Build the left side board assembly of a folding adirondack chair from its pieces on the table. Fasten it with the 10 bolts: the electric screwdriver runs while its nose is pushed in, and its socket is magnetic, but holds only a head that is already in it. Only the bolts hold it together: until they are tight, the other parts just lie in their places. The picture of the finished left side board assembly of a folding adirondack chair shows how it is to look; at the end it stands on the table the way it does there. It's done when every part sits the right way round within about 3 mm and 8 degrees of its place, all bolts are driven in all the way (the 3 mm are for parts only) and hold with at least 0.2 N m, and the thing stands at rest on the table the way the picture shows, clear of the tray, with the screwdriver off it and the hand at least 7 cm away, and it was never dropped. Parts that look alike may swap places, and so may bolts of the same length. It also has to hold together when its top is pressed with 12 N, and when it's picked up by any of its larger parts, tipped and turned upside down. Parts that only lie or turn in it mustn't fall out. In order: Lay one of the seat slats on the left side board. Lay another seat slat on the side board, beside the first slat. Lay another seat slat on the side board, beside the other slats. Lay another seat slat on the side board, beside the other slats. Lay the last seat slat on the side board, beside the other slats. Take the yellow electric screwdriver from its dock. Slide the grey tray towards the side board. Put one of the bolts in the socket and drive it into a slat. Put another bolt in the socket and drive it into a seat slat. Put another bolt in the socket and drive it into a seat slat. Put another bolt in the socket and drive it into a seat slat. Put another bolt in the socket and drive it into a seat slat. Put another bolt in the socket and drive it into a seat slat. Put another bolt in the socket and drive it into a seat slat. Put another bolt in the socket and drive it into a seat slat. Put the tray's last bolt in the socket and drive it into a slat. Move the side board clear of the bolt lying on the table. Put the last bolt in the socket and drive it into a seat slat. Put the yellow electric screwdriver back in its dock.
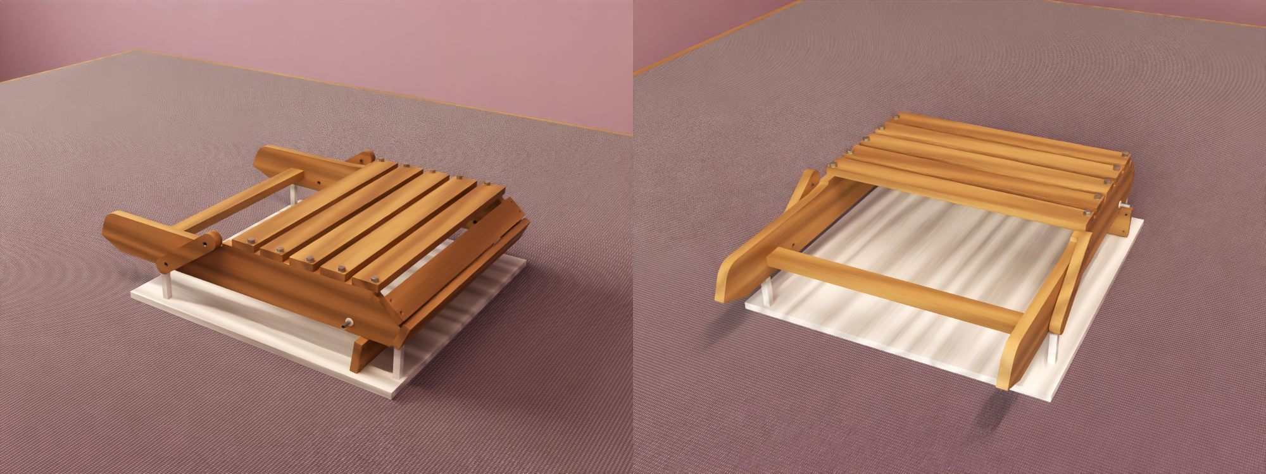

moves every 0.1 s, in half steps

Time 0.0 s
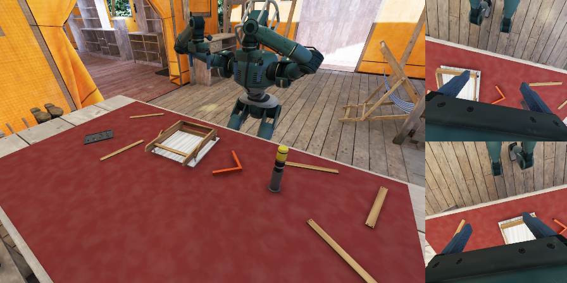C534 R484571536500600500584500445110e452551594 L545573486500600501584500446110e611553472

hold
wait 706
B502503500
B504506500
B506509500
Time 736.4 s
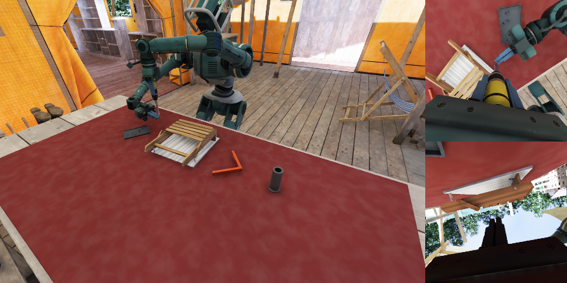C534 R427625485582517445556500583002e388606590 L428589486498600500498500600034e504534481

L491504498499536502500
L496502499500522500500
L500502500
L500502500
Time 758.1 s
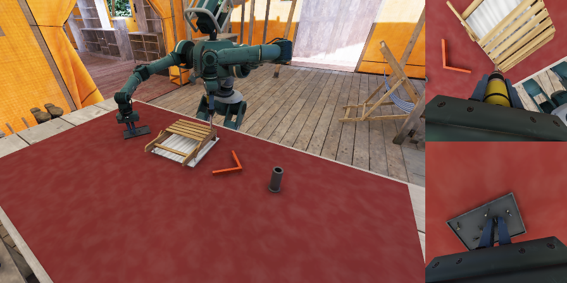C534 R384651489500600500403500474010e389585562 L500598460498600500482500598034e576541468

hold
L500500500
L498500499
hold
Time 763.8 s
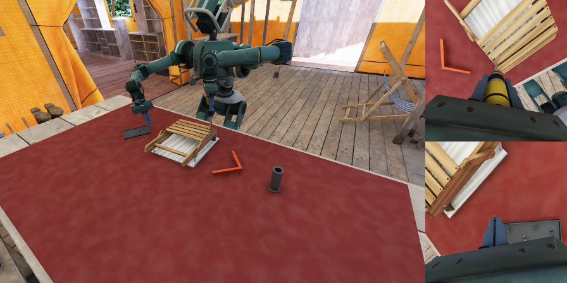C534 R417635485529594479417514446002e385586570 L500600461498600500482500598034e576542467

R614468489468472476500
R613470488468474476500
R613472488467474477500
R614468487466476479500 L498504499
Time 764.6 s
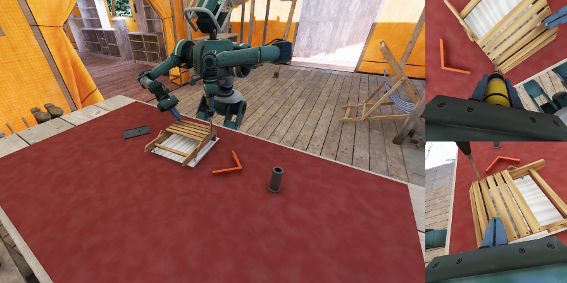C534 R461625480561567458442501419002e391597568 L500601461498600500481500598034e576542467

R541522485 L498510499
R524526487
R511524491499500502500 L500510500
R503518497
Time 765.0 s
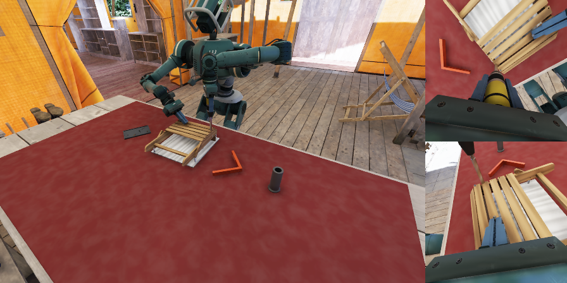C534 R467629477563565457444500417002e395601565 L500601461499600500482500598034e575542467

R500512500
R500512500
hold
hold
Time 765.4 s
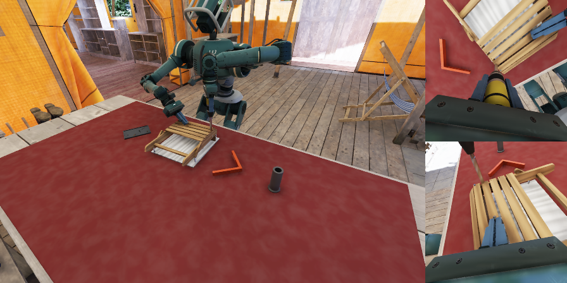C534 R467630477563564456444499417002e395601565 L500601461499600499481500598034e575542467

hold
hold
hold
hold
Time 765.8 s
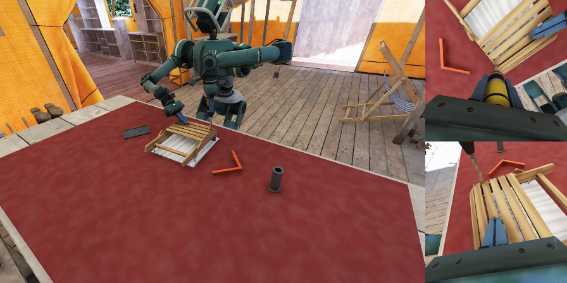C534 R467630477563564456444499417002e395602565 L500601461498600499481500598034e575542467

hold
hold
hold
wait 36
L498506499
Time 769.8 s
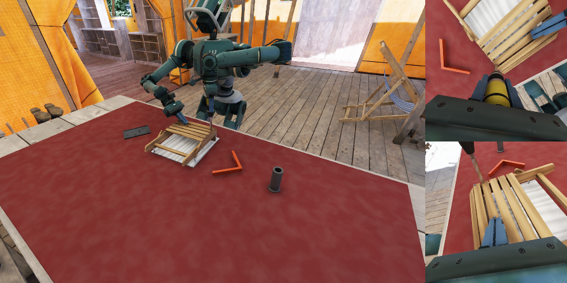C534 R467630477563564456444499417002e395601565 L500601461498600499481500598034e575542467

L498502499
L498498499
L500496500
L500494500
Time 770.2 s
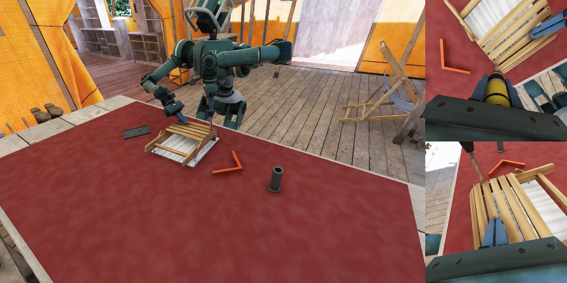C534 R467630477563564456444499417002e395602565 L500600461499600499481500598034e575542467

L500490500
L497486500
L497482500
L497484500
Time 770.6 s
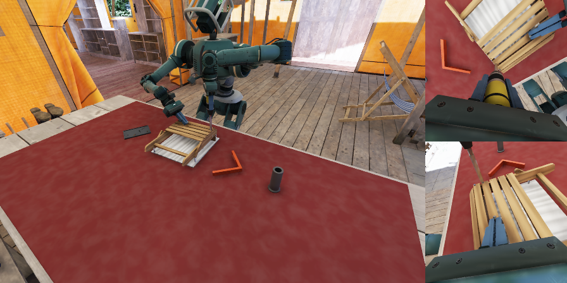C534 R467630477563564456444499417002e395601565 L500598461498600500482500598034e575541467

R500508500 L486480504e486482501
R497502500 L468476510
R490494502500500497500 L446476517
R478484505495502493500 L428478523
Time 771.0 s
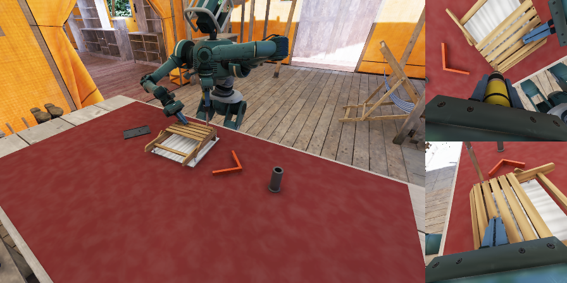C534 R466629477563564457444500417002e395601566 L494594463498600500481500598034e570537467

R461478509490502487500 L413482528
R441480513487500478500 L406486530e406472496
R420488516482500472500 L400490531
R406494518479500466500 L400488531
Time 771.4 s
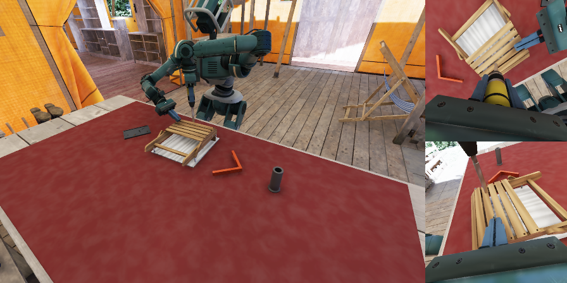C534 R455625479571550451443500418002e391605577 L475591469499600500482500598034e550532466

R401496521476500464500 L399486532
R404498521477500465500 L399484535
R416500518481500473500 L399484535
R433500514484500479500 L401486534e402494532
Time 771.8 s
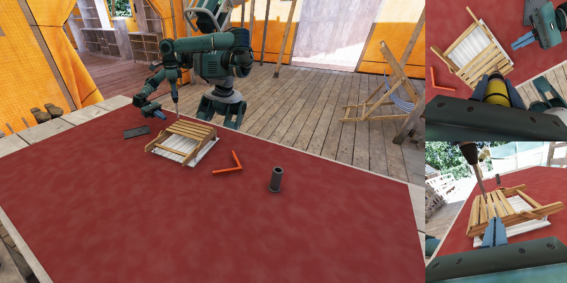C534 R435625484580524445443500418002e393612589 L454588476499600500482500598034e529530469

R453498510490500487500 L402488532
R471498507495500493500 L407488532
R483500504 L420492529
R490502502 L437498525
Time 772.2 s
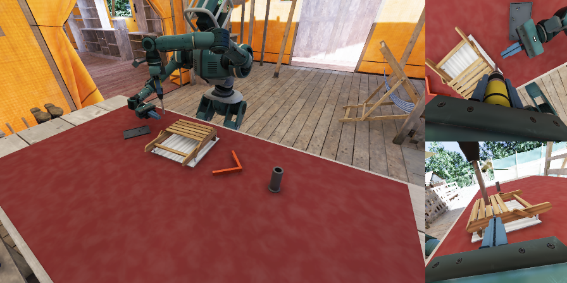C534 R428625486581516443443500418002e394614591 L435586484499600500482500598034e510531478

L461504514
L481506507
L494506500
L500506500
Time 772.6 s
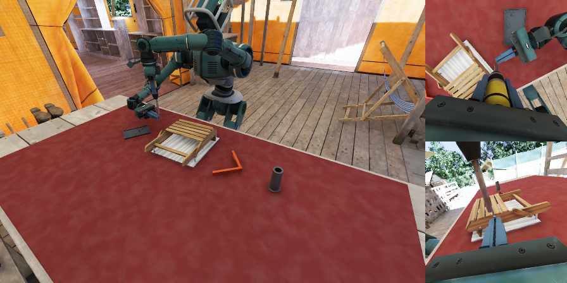C534 R427625486581516444443500418002e394614590 L429587486498600500482500598034e505533481

hold
L500500500
hold
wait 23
L500498500500502500500
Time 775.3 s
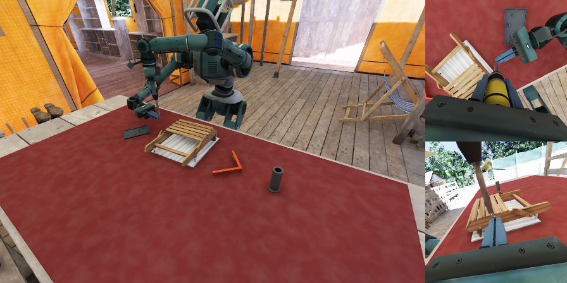C534 R427625486581516444443500418002e394614590 L429588486498600500482500598034e505533480

L497498500500512500500
L494500500500524500500
L489502501498534499500
L487502500498538499500
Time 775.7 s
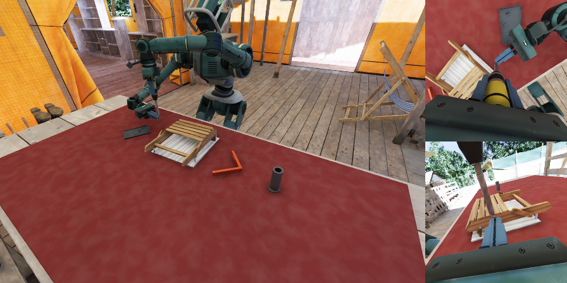C534 R427625486581516444443500418002e394614590 L428588486499600500497500600034e503534481

L492502501498528499500
L497502500500514500500
L500502500
L500502500
